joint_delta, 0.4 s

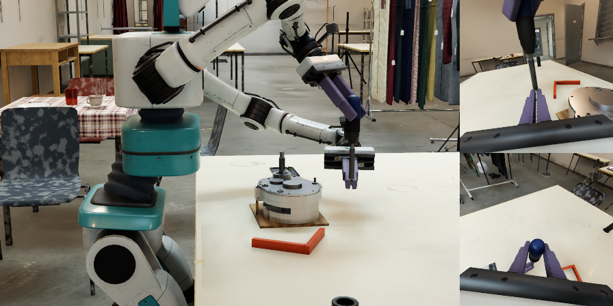R joints 126 13 -113 105 -94 98 128, 505 -145 276, 50 -51 -70, -71 -70 0, 34. L joints 56 13 -69 58 -44 59 -91, 502 -132 104, -17 -96 -22, -99 17 0, 4. Torso joints 310. Base. Camera 140 -1693 519, 4 98 -21, 100 -4 -1

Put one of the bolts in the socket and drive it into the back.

R496500497503496496505490 L500500502500503502498496 B500500500
